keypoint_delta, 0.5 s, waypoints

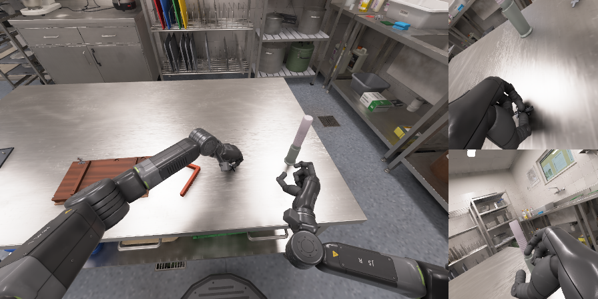R 194 450 328, -32 26 91, 81 -42 40, 15, tips 17 26 106, 17 68 107, 6 43 74, -10 40 66, -21 39 59. L 30 602 439, -1 100 0, -85 -1 -53, 0, tips 17 -38 106, 19 -57 108, 7 -44 65, -10 -42 58, -22 -41 53. Base. Camera 601, 0 74 67, 100 0 0

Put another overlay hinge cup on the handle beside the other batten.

R483488519488516485474529485t501504500i500493500m500500499r500500499l500500500 L492452493503501507509498514t501497498i501503498m500500501r500500500l500501500 B500500500
